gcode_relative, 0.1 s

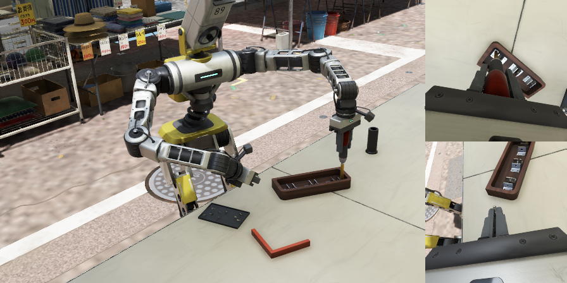R 480 -40 95, -19 76 -62, 97 23 -1, 2. L 559 277 158, 0 1 -100, 17 -99 -1, 35. Base. Camera 1668 -807 930, -80 41 -43, 48 87 -6

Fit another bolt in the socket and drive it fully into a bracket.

T1 G91 G1 X-0.1 Y0.4 Z0.0 A0.4 B-0.1 C0.2 S4.4
T2 G91 G1 X0.0 Y0.0 Z0.0 A0.0 B0.0 C0.0 S24.6
